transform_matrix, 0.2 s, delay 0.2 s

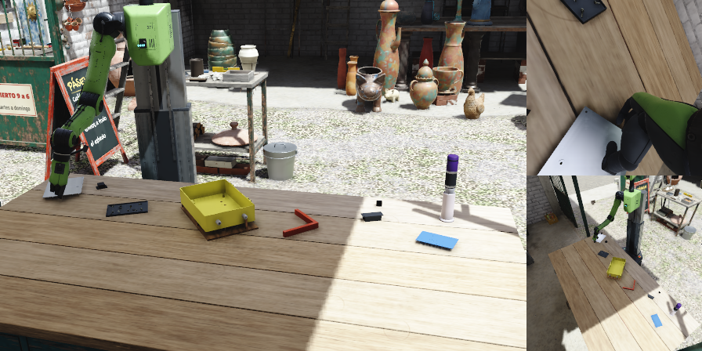R 485 -329 780, -43 -30 -85, 89 2 -46, 21, tips 17 21 106, 17 72 107, 6 43 74, -10 40 66. Base. Camera 2460 430 1590, -93 2 -37, 3 100 -3
matrix: -0.154 0.889 -0.431 0.485 0.952 0.018 -0.305 -0.329 -0.263 -0.458 -0.849 0.780; gripper: 0.021; thumb: 0.017 0.021 0.106; index: 0.017 0.072 0.107; middle: 0.006 0.043 0.074; ring: -0.010 0.040 0.066
base: 0.000 0.000 0.000

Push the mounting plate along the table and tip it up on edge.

matrix: -0.154 0.890 -0.430 0.485 0.952 0.017 -0.306 -0.329 -0.264 -0.456 -0.850 0.771; thumb: 0.016 0.022 0.107
